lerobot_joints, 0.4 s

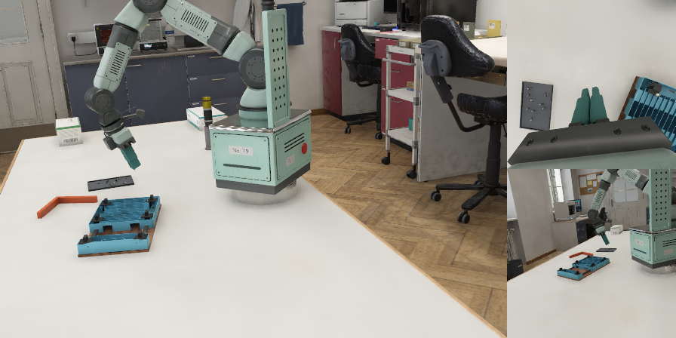R joints -19 50 17 106 -32 49 -4, 364 153 869, -15 -32 -94, -89 45 -1, 6. Camera -783 1411 1347, 48 -83 -30, -87 -48 -6
{"j1.pos": -19.2, "j2.pos": 50.2, "j3.pos": 17.4, "j4.pos": 105.8, "j5.pos": -32.4, "j6.pos": 48.9, "j7.pos": -3.8, "grip.pos": 6}

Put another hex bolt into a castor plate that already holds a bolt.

{"j1.pos": -22.4, "j2.pos": 42.5, "j3.pos": 16.2, "j4.pos": 123.1, "j5.pos": -33.1, "j6.pos": 23.4, "j7.pos": 8.8, "grip.pos": 0}
